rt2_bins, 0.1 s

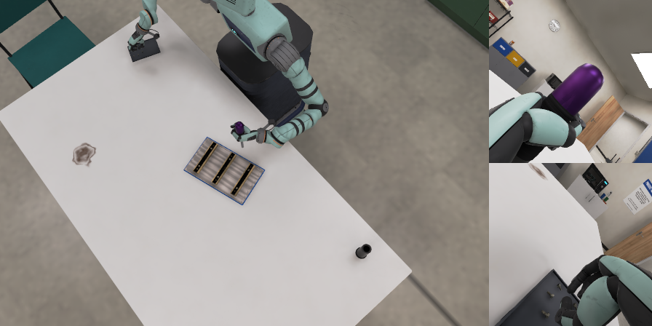R 465 -404 34, 7 -2 -100, 97 -24 7, 2, tips 15 29 90, 15 50 92, 5 37 62. L 426 302 232, 16 -98 13, -98 -18 -13, 0, tips 30 -51 88, 16 -29 67, 5 -26 64. Base. Camera 832 984 1909, -19 -29 -94, -76 64 -5

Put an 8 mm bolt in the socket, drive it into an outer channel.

0 128 128 128 128 128 128 250 128 128 128 128 128 128 128 128 128 128 128 128 128 128 128 255 128 128 128 128 128 128 128 128 128 128 128 128
